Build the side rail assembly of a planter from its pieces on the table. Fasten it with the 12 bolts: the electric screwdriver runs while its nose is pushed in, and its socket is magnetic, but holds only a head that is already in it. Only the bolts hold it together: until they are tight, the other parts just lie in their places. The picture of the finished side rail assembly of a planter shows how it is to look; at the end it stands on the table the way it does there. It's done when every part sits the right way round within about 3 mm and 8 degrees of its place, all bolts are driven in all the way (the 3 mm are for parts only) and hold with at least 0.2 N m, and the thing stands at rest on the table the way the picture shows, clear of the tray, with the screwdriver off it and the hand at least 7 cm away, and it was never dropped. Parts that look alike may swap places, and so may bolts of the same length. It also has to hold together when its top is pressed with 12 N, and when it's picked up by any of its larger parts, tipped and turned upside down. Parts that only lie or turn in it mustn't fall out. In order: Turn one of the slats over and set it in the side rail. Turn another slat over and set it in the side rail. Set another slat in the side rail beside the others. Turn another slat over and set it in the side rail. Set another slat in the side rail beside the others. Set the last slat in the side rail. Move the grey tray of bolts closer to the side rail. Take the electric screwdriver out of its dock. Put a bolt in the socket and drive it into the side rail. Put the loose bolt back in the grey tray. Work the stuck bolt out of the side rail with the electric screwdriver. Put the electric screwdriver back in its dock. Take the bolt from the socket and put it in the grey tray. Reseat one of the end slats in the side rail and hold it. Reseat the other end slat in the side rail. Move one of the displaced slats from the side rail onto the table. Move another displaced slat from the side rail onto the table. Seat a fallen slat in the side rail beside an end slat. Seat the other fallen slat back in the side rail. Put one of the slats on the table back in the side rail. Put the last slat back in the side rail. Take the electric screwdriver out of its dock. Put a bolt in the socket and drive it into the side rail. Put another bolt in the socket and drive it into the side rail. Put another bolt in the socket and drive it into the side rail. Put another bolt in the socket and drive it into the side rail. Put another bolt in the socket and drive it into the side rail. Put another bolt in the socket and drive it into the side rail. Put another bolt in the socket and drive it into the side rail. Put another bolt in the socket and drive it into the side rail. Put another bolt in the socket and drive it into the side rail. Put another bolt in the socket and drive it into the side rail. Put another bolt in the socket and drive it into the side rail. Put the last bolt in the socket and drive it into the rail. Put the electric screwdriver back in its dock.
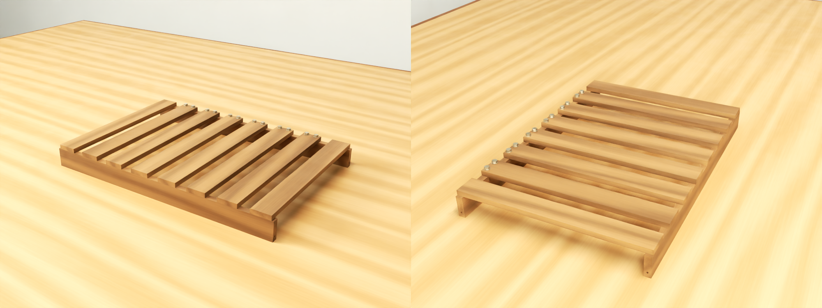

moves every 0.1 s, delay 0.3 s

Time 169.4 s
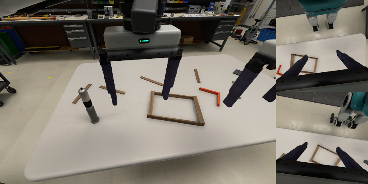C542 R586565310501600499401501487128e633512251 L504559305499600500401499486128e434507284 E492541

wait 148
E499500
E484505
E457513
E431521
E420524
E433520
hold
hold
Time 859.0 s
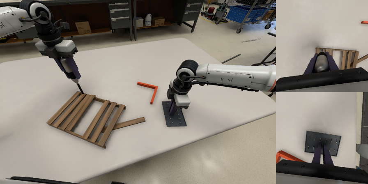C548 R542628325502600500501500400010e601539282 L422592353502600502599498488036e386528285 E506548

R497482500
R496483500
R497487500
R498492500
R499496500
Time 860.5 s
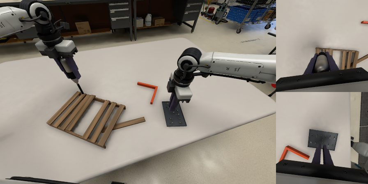C549 R541619324502600500502500400010e602536283 L423594352502600502599498489036e388530284 E506548

hold
hold
hold
hold
hold
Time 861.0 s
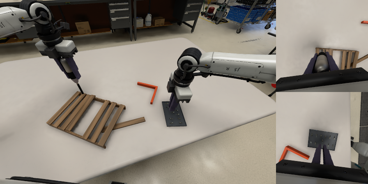C548 R540617324502600500501500400010e600534282 L422592353502600502599498488036e386528285 E506548

hold
hold
hold
hold
hold
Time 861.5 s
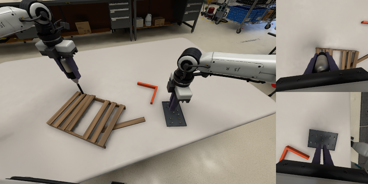C549 R541619324502600500502500400010e602536283 L423594352502600502599498489036e388530284 E506548

hold
hold
hold
hold
hold
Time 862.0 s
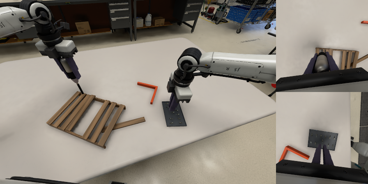C548 R540617325502600500501500400010e601534282 L422592353502600502599498488036e386528285 E506548

hold
hold
hold
hold
hold
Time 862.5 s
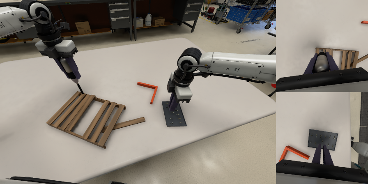C549 R541619324502600500502500400010e602536283 L423594352502600502599498489036e388530284 E506548

hold
hold
hold
hold
hold
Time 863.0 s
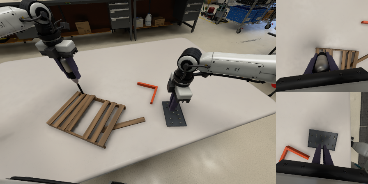C548 R540617325502600500501500400010e601534282 L422592353502600502599498488036e386528285 E506548

hold
hold
hold
hold
hold
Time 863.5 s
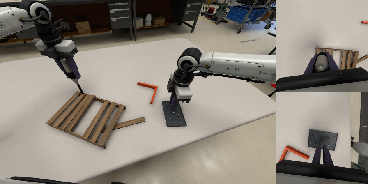C549 R541619324502600500502500400010e602536283 L423594352502600502599498489036e388530284 E506548

hold
hold
hold
hold
hold
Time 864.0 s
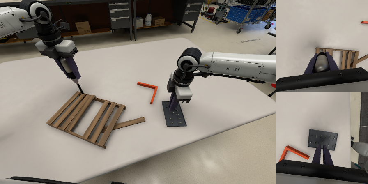C549 R541619324502600500502500400010e602536283 L423594352502600502599498489036e388530284 E506548

hold
hold
hold
hold
hold
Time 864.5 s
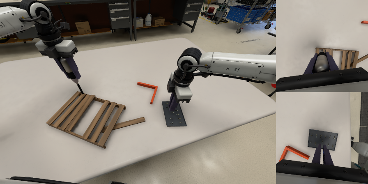C548 R540617325502600500501500400010e601534282 L422592353502600502599498488036e386528285 E506548

hold
hold
hold
hold
hold
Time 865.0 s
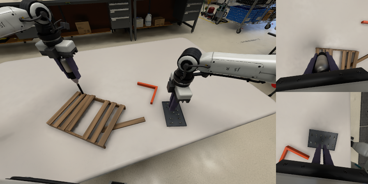C548 R540617325502600500501500400010e601534282 L422592353502600502599498488036e386528285 E506548

hold
hold
hold
hold
hold
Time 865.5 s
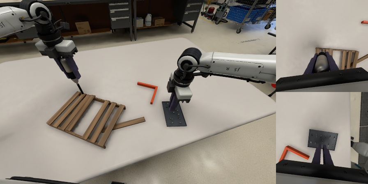C548 R540617325502600500501500400010e601534282 L422592353502600502599498488036e386528285 E506548

hold
hold
hold
hold
hold
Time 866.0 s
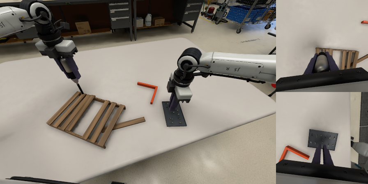C548 R540617325502600500501500400010e601534282 L422592353502600502599498488036e386528285 E506548

hold
hold
hold
hold
hold
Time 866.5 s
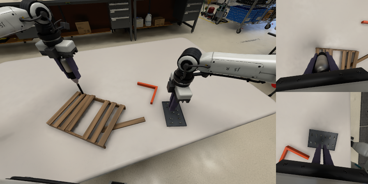C548 R540617325502600500501500400010e601534282 L422592353502600502599498488036e386528285 E506548

hold
hold
hold
hold
hold
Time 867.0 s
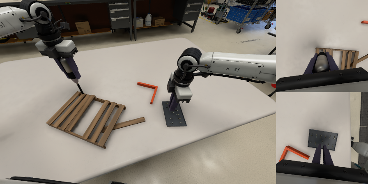C549 R541619324502600500502500400010e602536283 L423594351502600502599498489036e388530284 E506548

hold
hold
hold
hold
hold
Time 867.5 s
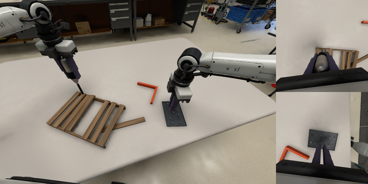C548 R540617325502600500501500400010e601534282 L422592353502600502599498488036e386528285 E506548

hold
hold
hold
hold
hold
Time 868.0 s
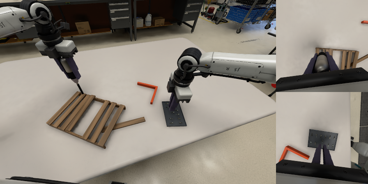C549 R541619324502600500502500400010e602536283 L423594351502600502599498489036e388530284 E506548

hold
hold
hold
hold
hold
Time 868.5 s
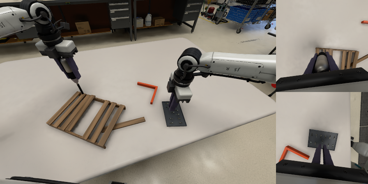C549 R541619324502600500502500400010e602536283 L423594351502600502599498489036e388530284 E506548

hold
hold
hold
hold
hold
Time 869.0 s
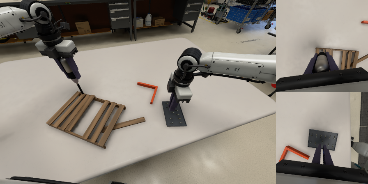C549 R541619324502600500502500400010e602536283 L423594351502600502599498489036e388530284 E506548

hold
hold
hold
hold
hold
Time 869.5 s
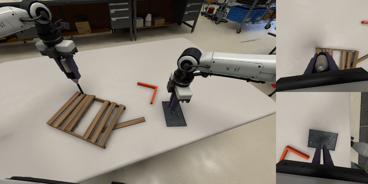C548 R540617325502600500501500400010e601534282 L422592353502600502599498488036e386528285 E506548

hold
hold
hold
hold
hold
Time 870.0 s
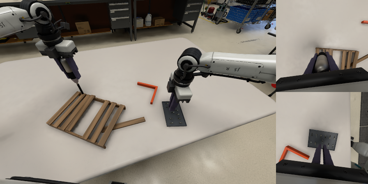C549 R541619324502600500502500400010e602536283 L423594351502600502599498489036e388530284 E506548

hold
hold
hold
hold
L500500501502500497500
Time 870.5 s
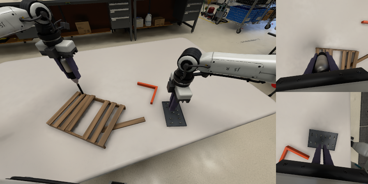C548 R540617325502600500501500400010e601534282 L422592353502600502599498488036e386528285 E506548

hold
hold
hold
L501501501
hold
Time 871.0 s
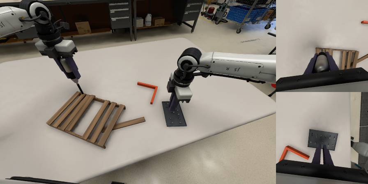C548 R540617325502600500501500400010e601534282 L422592353502600501599498488036e386528285 E506548

hold
hold
hold
hold
hold
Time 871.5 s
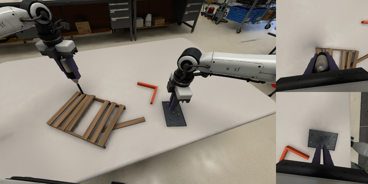C549 R541619324502600500502500400010e602536283 L423594352502600502599498489036e388530284 E506548

hold
hold
hold
hold
hold
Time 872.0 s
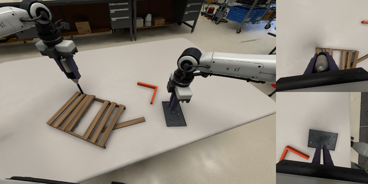C549 R541619324502600500502500400010e602536283 L423594352502600502599498488036e388530284 E506548

hold
hold
hold
hold
hold
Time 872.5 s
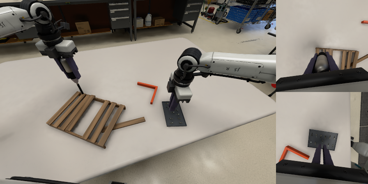C549 R541619324502600500502500400010e602536283 L423594352502600501599498489036e388530284 E506548

hold
hold
hold
hold
hold
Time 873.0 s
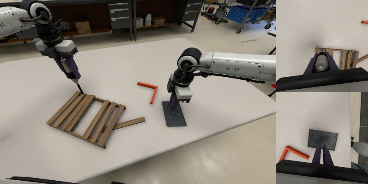C549 R541619324502600500502500400010e602536283 L423594352502600502599498488036e388530284 E506548

hold
hold
hold
hold
hold
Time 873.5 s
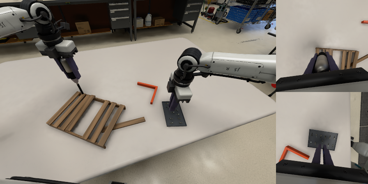C549 R541619324502600500502500400010e602536283 L423594352502600502599498488036e388530284 E506548

hold
hold
hold
hold
hold
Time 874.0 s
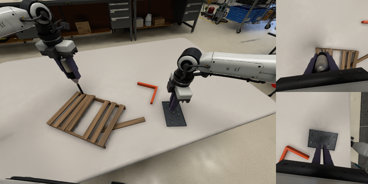C549 R541619324502600500502500400010e602536283 L423594352502600502599498489036e388530284 E506548

hold
hold
hold
hold
hold
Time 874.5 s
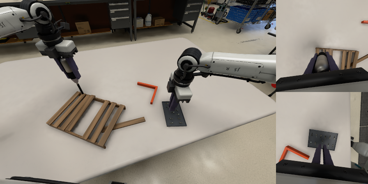C549 R541619324502600500502500400010e602536283 L423594352502600502599498488036e388530284 E506548

hold
hold
hold
hold
hold
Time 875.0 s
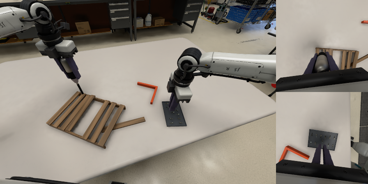C549 R541619324502600500502500400010e602536283 L423594352502600502599498488036e388530284 E506548

hold
hold
hold
hold
hold
